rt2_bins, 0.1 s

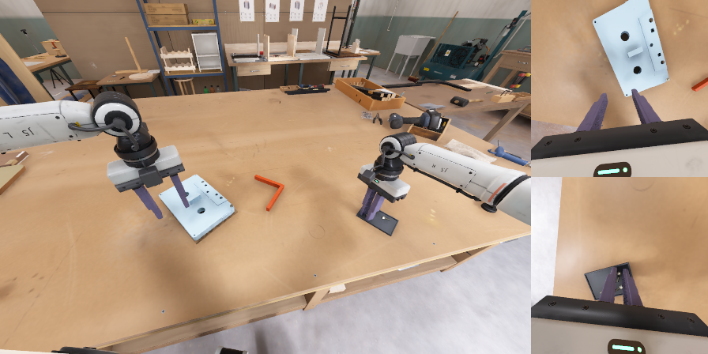R 553 -290 17, -11 -6 -99, 88 47 -12, 14. L 410 298 139, 0 0 -100, 64 -77 0, 58. Base. Camera 152 11 525, 72 9 -68, 13 -99 0

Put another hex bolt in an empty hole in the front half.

0 128 128 128 128 128 128 241 128 128 128 128 128 128 140 128 128 128
